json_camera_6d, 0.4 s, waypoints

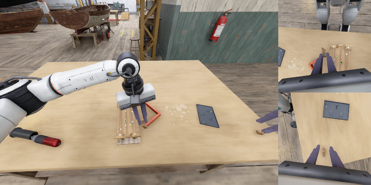R 598 159 476, -18 65 74, 30 -68 67, 42. L 14 123 438, 18 78 60, -95 30 -11, 16. Base. Camera 1269, 0 -73 -68
{"right": {"position": [0.598, 0.159, 0.476], "rotation": [-0.935, -0.348, 0.071, 0.303, -0.679, 0.668], "gripper": 0.042}, "left": {"position": [0.014, 0.123, 0.438], "rotation": [0.268, 0.553, -0.789, -0.947, 0.301, -0.111], "gripper": 0.016}, "base": [0.000, 0.000, 0.000]}

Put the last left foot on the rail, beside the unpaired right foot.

{"right": {"position": [0.649, 0.178, 0.486], "rotation": [-0.971, -0.172, 0.166, 0.238, -0.664, 0.709], "gripper": 0.042}, "left": {"position": [0.001, 0.137, 0.440], "rotation": [0.111, 0.668, -0.736, -0.994, 0.089, -0.069], "gripper": 0.010}, "base": [0.000, 0.000, 0.000]}
